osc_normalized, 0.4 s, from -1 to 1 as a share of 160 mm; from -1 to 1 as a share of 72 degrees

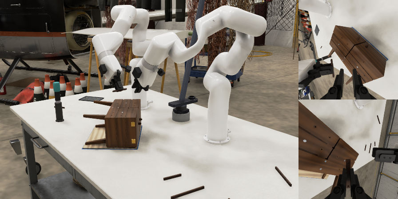R 409 15 261, 0 63 -77, -1 77 63, 8. L 376 133 276, 1 -63 -77, 3 77 -63, 20. Camera 1191 1366 635, -56 -78 -27, -81 58 -2

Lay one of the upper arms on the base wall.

[0.110, 0.145, -0.150, -0.347, -0.024, 0.054, 1.00, 0.095, 0.527, -0.220, 0.130, -0.019, -0.021, 0.55]
